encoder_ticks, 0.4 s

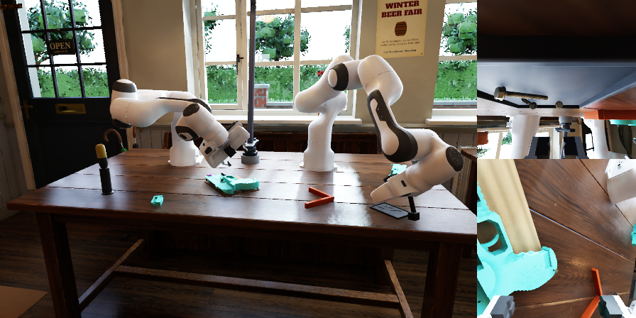R joints 138 -85 -100 123 -50 57 -140, 436 23 144, -47 49 -73, -25 72 64, 74. L joints -22 53 -7 81 15 94 7, 561 573 45, -57 -48 -67, 65 -76 0, 11. Camera 1712 312 474, -95 -21 -25, -21 98 -2
3619,1086,913,3449,1474,2698,449,74,1801,2655,1972,2972,2213,3116,2128,11

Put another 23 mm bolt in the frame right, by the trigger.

3619,1086,913,3449,1474,2698,450,74,1799,2665,1974,2972,2220,3102,2127,11
